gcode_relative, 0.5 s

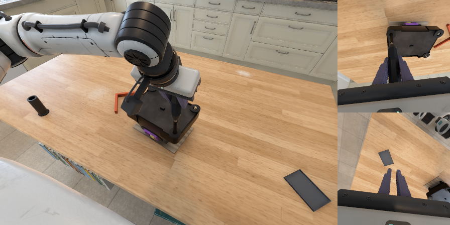R 405 -288 288, 24 9 -97, -34 94 0, 16. L 455 150 266, 50 -2 -87, 3 100 0, 28. Base. Head 25 47. Camera 142 33 578, 62 29 -73, 42 -91 0

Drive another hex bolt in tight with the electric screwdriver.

T2 G91 G1 X55.2 Y-8.9 Z48.1 A0.1 B-0.1 C6.6 S18.3
